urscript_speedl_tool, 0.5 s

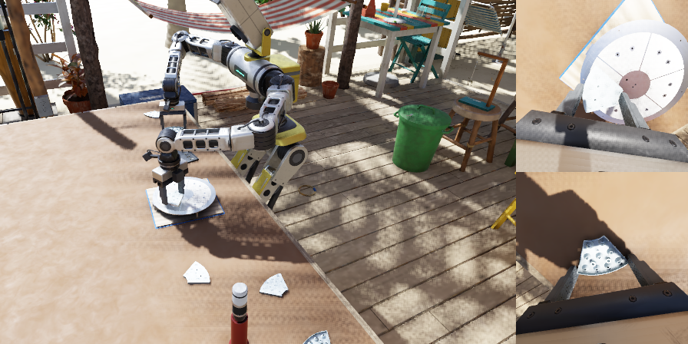R -362 861 1648, 0 100 0, -99 0 -16, 89. L -253 803 1044, 0 100 0, 60 0 80, 63. Base. Camera 873, 2 55 83, 100 -4 0

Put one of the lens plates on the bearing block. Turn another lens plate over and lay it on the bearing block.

speedl(in_tool([0.000, 0.000, 0.000, 0.00, 0.00, 0.00]), a=5) # right
rq_move(71) # right
speedl(in_tool([0.018, -0.003, 0.016, 0.00, -0.01, -0.15]), a=5) # left
rq_move(130) # left
set_base([0.000, 0.000, 0.000])
